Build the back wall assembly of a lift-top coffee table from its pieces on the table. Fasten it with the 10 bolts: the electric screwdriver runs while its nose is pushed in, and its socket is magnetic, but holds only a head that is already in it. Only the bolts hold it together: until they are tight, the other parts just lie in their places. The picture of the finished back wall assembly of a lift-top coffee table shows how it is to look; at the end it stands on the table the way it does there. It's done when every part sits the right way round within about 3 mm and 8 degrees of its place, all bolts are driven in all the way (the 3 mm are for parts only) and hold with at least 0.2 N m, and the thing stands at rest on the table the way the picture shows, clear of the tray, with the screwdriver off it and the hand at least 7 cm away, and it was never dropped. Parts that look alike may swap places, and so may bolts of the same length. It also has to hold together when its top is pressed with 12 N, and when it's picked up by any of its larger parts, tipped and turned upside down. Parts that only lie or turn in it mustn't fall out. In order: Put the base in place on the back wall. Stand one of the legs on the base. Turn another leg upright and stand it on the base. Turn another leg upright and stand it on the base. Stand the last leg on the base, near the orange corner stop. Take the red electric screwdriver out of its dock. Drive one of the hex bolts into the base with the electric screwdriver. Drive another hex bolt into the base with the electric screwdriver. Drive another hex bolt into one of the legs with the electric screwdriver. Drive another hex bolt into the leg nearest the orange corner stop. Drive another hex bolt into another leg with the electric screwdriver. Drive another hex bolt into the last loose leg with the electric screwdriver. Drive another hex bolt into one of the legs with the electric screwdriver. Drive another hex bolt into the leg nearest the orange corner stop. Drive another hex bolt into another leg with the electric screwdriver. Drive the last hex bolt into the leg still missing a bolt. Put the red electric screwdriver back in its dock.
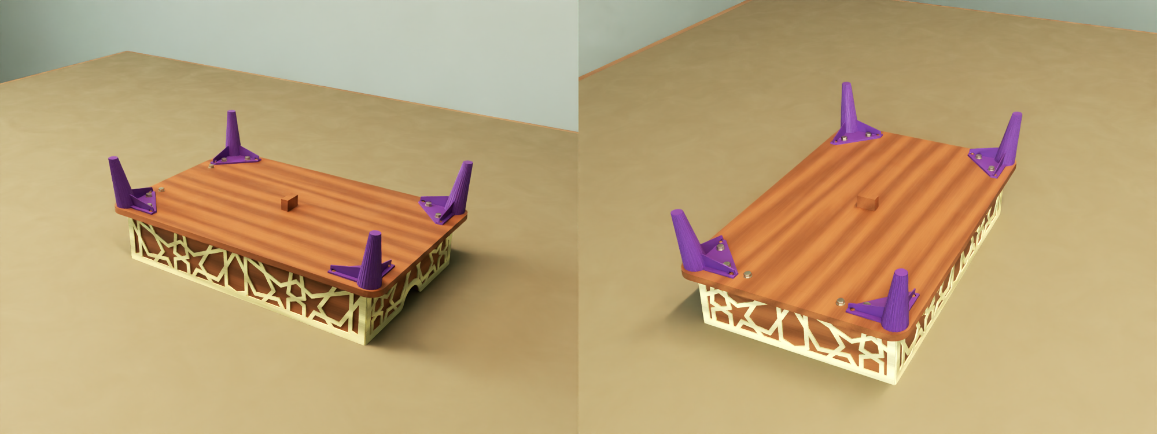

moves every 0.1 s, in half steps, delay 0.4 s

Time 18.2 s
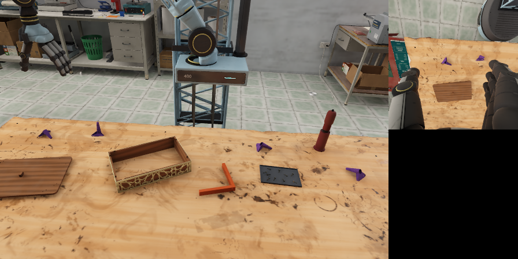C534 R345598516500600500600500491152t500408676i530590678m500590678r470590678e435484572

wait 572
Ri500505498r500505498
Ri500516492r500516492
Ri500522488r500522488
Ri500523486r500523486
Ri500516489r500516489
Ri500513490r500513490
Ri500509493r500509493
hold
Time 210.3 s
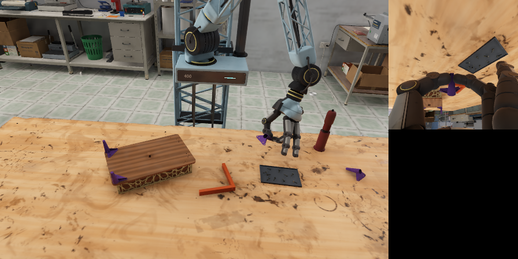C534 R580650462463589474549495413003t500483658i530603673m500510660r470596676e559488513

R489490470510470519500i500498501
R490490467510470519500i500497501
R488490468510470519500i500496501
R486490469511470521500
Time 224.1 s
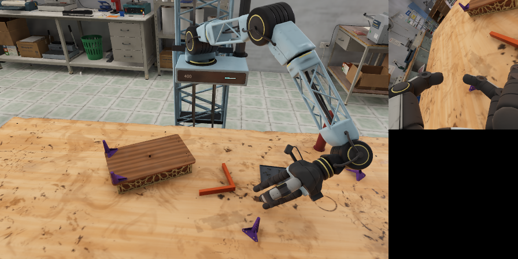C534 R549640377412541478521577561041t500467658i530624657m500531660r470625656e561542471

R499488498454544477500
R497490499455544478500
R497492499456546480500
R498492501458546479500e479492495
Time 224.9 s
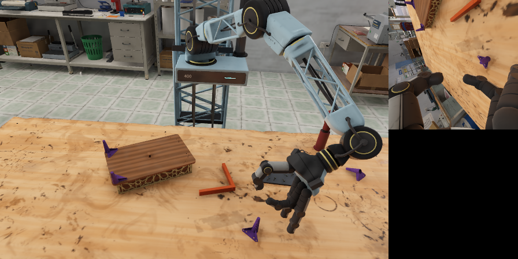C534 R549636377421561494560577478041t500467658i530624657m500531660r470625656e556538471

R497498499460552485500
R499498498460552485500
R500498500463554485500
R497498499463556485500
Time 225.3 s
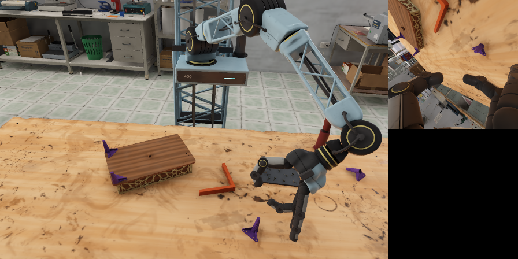C534 R549635377428569500554556437041t500467658i530624657m500531660r470625656e553536470

R497500499466556486500
R498502501467556488500
R497502499467556488500
R497504499467558488500e481486499
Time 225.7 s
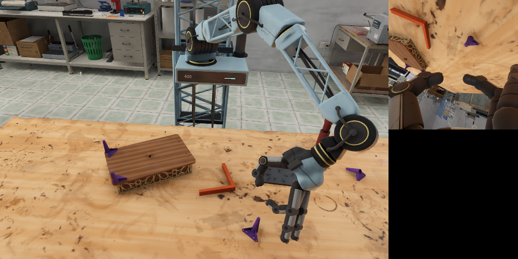C534 R549635377437577505528529409041t500467658i530624657m500531660r470625656e550534470

R497502499469558489500
R499504498471560488500
R500504500472560490500
R498504501472560490500
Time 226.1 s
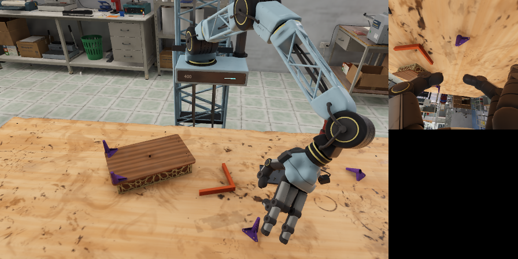C534 R549635377446584508491504401041t500467658i530624657m500531660r470625656e548532471

R497506499474560489500
R497508499476562488500
R497510499477562490500
R497510499477562491500
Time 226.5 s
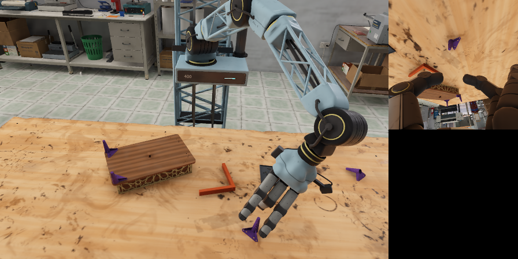C534 R549636377457590510450486415041t500467658i530624657m500531660r470625656e545530471

R498510501479562491500
R497510499481564490500
R499512498481564490500
R499516498483564489500e486486503
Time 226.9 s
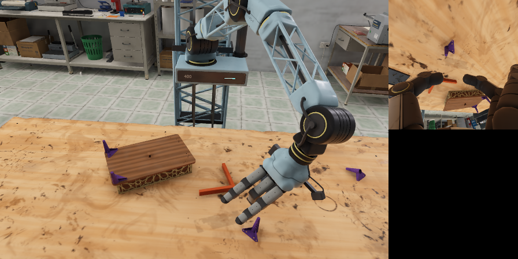C534 R549638376468594510417478448041t500467658i530624657m500531660r470625656e543527472

R500516500483564489500
R496518500485564490500
R498520501487564489500
R498524501487564489500
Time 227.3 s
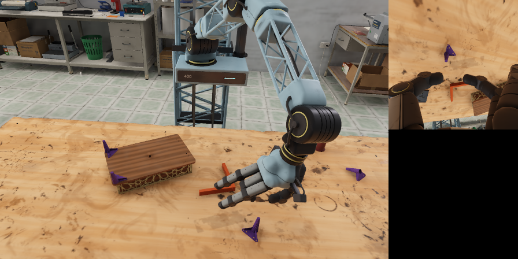C534 R549641376479597509402480493041t500467658i530624657m500531660r470625656e542524473

R497528499487564489500
R500534500490560489500
R497542499493548490500
R497548499496532493500
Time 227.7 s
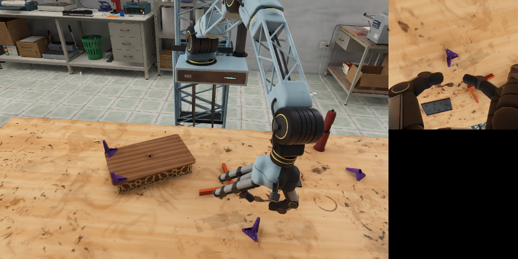C534 R549645376490599506409488540041t500467658i530624657m500531660r470625656e541522473

R498542501498516496500
R500532500
R500516500
hold
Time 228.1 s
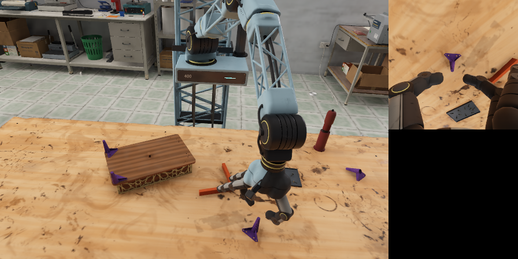C534 R549652376499600501433498574041t500467658i530624657m500531660r470625656e541522473

hold
hold
hold
hold
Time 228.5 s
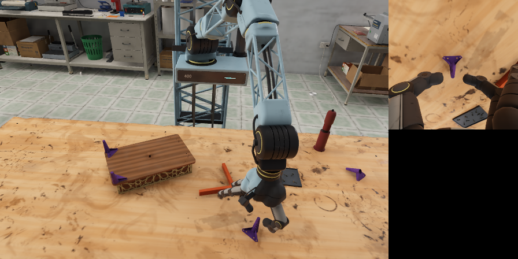C534 R549659376500600500438500579041t500467658i530624657m500531660r470625656e541525471

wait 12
R501502502t500504500m500496500
R501506502500496500500t500506500m500495500
R502512504500492500500m500495500
R504522503499488498500m500495500
R505528504497488499500t500503500m500497500
R504530503498492501500t500500499i500499501m500497499r500498502
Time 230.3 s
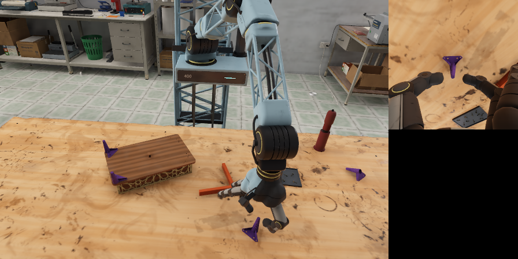C534 R549659376500600500438500579038t500468658i530624657m500529660r470625656e541525471

R503526501500496500500t500502498i500495504m500495498r500493506
R501522502i500493506m500495498r500493506
R498514501t500502499i500493506r500493506
Rt500500501i500504496m500503501r500505496
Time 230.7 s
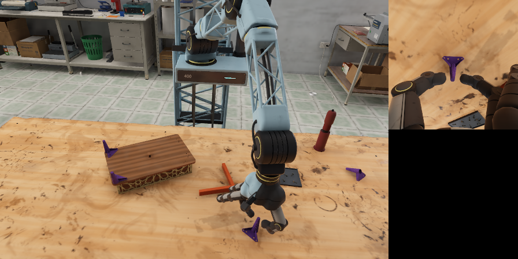C534 R550663376501600499432501574028t500473658i530624657m500524660r470625656e541527471

hold
R500498500t500500501m500500502
Rt500504500i500505495m500496501
Rt500506500
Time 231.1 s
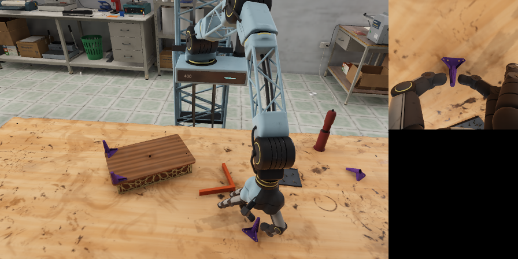C534 R550667376501600500431501573022t500474657i530618663m500519658r470618663e541529469

Rm500495500
Rt500504500m500495500
Rt500503500m500495500
Rt500503500m500495500
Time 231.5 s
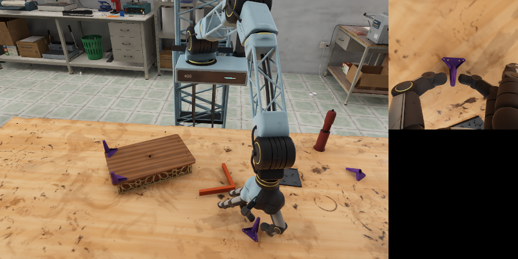C534 R550667376501600500431501573021t500476658i530619662m500520660r470624658e541529469

Rt500504500m500498500
Rt500500499i500505496m500497498r500500499
Rt500501498i500501499m500495497r500496503
Ri500497502r500493506
